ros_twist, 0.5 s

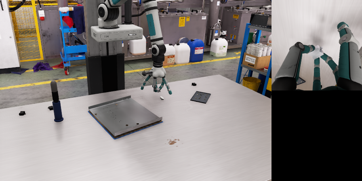R 474 180 53, 0 1 -100, -69 73 1, 25, tips 0 -22 146, 89 -29 145, 11 16 146, -11 16 146, -97 -31 142. Base. Camera 1702 -468 650, -85 35 -40, 38 93 0

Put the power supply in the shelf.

twist: {linear: {x: 0.119, y: -0.189, z: 0.020}, angular: {x: 0.01, y: 0.01, z: -0.32}}
gripper: {position: 0.010}
thumb: {thumb_x: 0.000, thumb_y: 0.000, thumb_z: 0.000}
index: {index_x: 0.000, index_y: 0.000, index_z: 0.000}
middle: {middle_x: 0.003, middle_y: -0.001, middle_z: 0.000}
ring: {ring_x: -0.002, ring_y: 0.000, ring_z: 0.000}
little: {little_x: 0.000, little_y: 0.000, little_z: 0.000}
cmd_vel: {linear: {x: 0.000, y: 0.000}, angular: {z: 0.000}}
